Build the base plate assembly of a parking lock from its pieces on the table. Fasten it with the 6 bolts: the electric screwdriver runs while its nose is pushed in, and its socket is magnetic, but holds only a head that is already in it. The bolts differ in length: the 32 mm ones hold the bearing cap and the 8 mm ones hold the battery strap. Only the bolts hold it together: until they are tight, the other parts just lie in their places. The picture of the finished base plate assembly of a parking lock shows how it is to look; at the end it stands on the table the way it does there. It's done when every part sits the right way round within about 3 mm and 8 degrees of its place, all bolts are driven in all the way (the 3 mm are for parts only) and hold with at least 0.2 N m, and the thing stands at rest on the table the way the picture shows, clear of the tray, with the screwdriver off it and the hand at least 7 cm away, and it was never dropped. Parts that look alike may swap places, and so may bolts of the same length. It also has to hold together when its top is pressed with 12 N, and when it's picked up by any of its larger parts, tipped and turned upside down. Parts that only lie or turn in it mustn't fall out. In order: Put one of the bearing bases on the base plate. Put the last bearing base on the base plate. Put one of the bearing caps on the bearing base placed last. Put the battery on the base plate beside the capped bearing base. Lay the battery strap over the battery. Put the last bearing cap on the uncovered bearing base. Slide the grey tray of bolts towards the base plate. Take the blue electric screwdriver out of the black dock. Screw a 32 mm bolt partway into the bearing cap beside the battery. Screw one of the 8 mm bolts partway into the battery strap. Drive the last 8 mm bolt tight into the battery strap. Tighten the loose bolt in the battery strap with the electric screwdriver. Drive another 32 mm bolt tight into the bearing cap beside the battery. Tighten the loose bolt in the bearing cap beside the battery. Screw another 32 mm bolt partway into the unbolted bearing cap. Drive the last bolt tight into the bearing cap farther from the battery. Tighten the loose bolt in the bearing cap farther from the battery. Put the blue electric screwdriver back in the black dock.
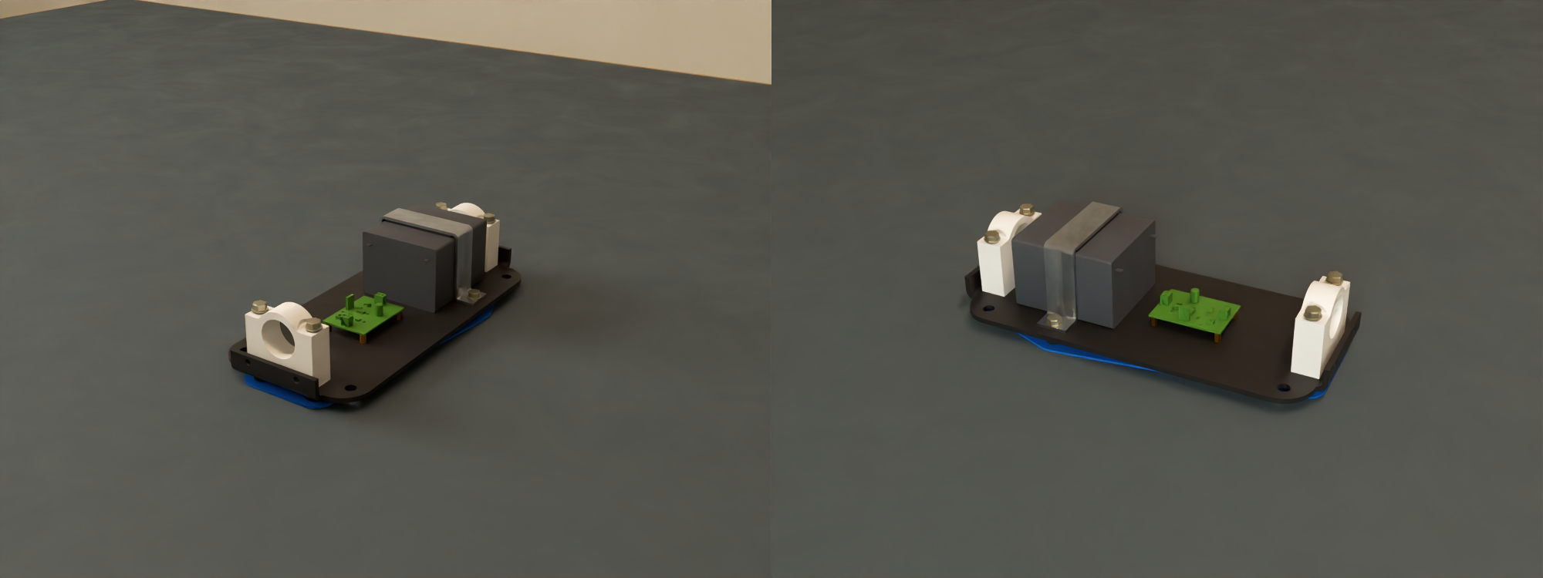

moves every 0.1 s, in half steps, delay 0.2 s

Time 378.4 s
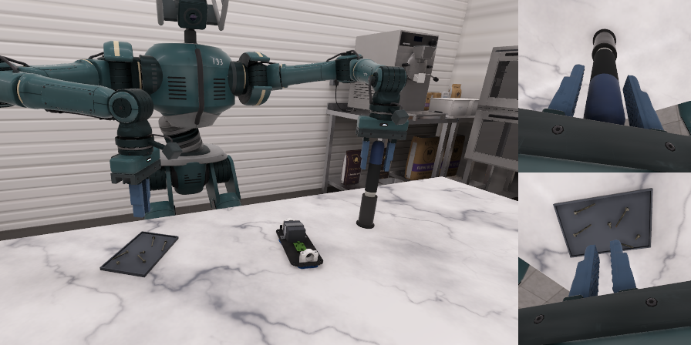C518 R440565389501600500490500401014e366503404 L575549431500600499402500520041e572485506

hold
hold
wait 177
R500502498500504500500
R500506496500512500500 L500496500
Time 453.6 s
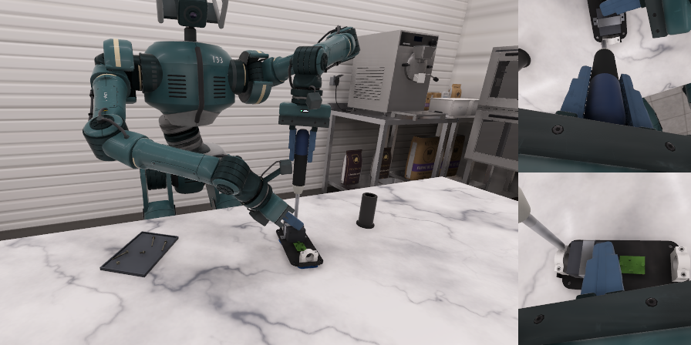C518 R525576403570564531541500409000e416530412 L525541417500600500402500519031e559470483

R500506500 L500492500
R500506500 L500486500
L500480500
L500480500
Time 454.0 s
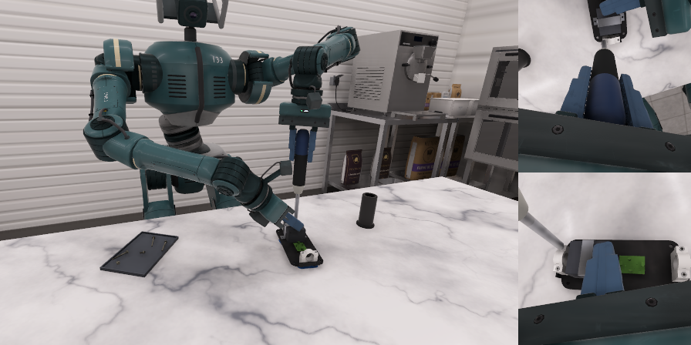C518 R525576403570564531541500409000e417530412 L525541418500600500402500519031e559470483

L500472500
L500460500
R496500500 L500454496500506502500
R494490499 L503454492497514506500
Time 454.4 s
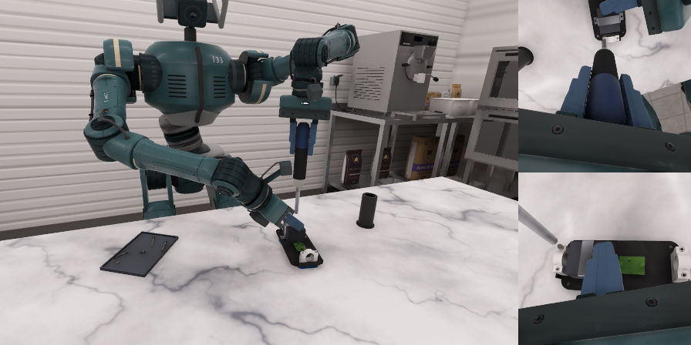C518 R525576403571564531541500409000e417530412 L524535418500600499402500519031e558467484

R488474497500500502500 L503468486497526514500
R481462494500500504514 L504484480494540521500
R461466490499504510500 L505500474491552527500
R439476486498506516500 L507508469487558529500
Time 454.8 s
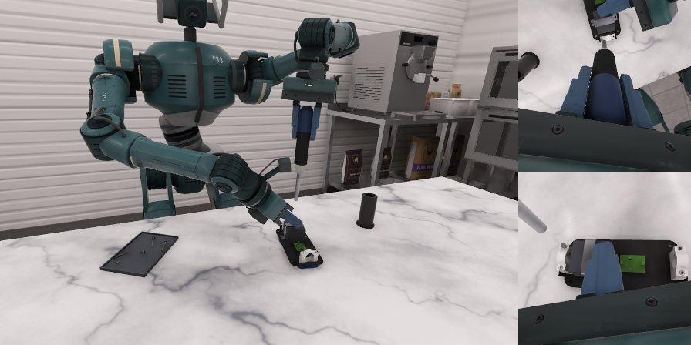C518 R523573402570564531540500409000e413528410 L525527415492600498406493534031e560469485

R417492484498508524500 L507512469483560530500e507542491
R401506484497510530500 L507514469479560530500
R393512485497510532500 L507516469475560530500
R391514483497512534500 L505518468471558529500
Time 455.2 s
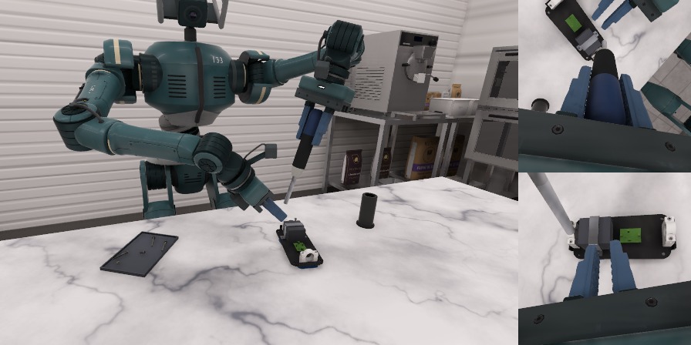C518 R511569400563573527536503407014e404523405 L526529409471596497429481568031e561476484

R391514481497512534500 L507520471469552529500
R391512481495512534500 L507520475469546527500
R391512481493514533500 L506516481476536520500
R389510481493514531500 L503510486483524512500
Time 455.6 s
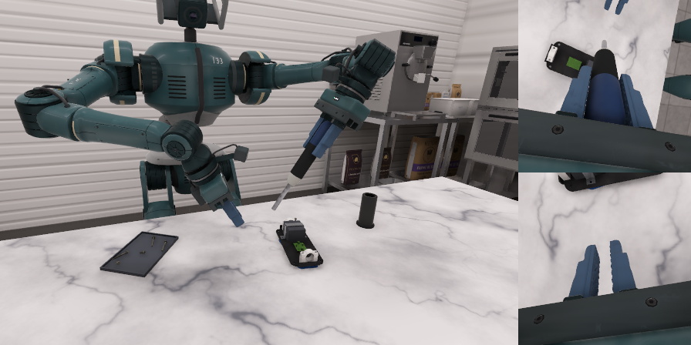C518 R484572396543588519524508403014e386514402 L528534402445584496473488596031e560490479

R389508481493514531500 L501504494491512507500
R391510481491514531500e453470505
R393512481491514531500
R397514481491514529500
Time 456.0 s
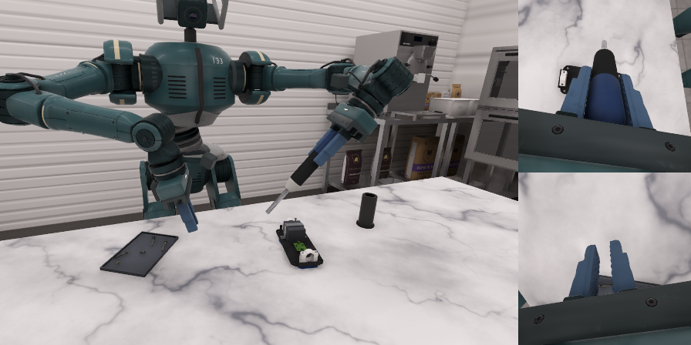C518 R463574392525596510513507401014e376510402 L529536399438578496489496599031e559494476

R415518485491512525500 L500500500500500500500
R439522490494508518500
R464524494497504510500
R486520497498502504500
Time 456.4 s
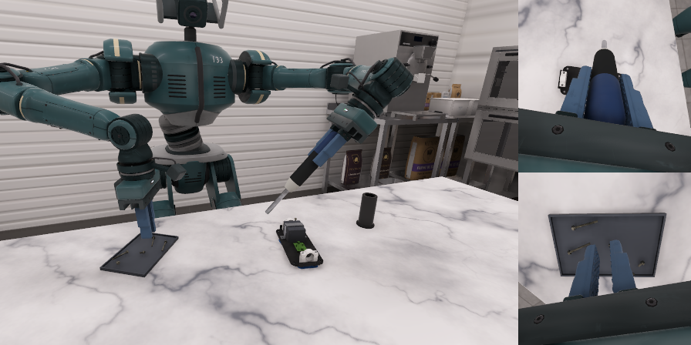C518 R440577388504600501501501400014e366506405 L529536399438578496490496599031e559493476

R498512500
hold
R500500500
hold
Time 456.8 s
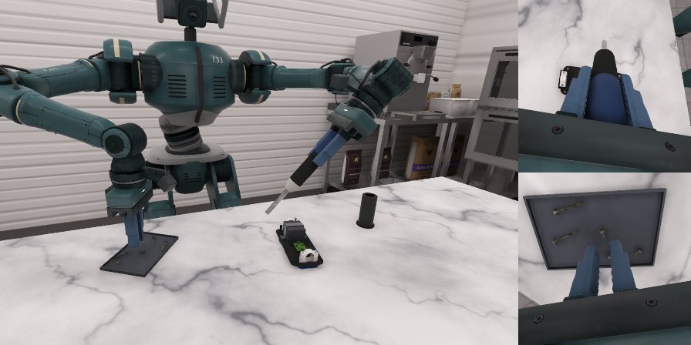C518 R437581388501600500499500400014e365507405 L529536399438578496489496599031e559493476

R500500500
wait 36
R500504500500502500500
R500510500
R500518500500502500500
R500522500500502500500
R500520500
